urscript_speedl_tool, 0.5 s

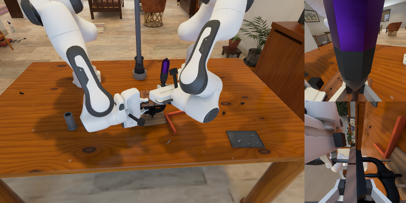R -25 536 639, 89 0 46, -1 100 0, 34. L 51 462 683, -58 11 81, 82 11 57, 10. Camera 669, 1 63 78, 100 -1 0

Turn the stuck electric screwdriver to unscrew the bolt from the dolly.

speedl(in_tool([0.000, 0.000, 0.000, 0.00, 0.00, 0.00]), a=5) # right
rq_move(255) # right
speedl(in_tool([-0.001, -0.001, 0.001, 0.66, -0.06, -0.07]), a=5) # left
rq_move(255) # left
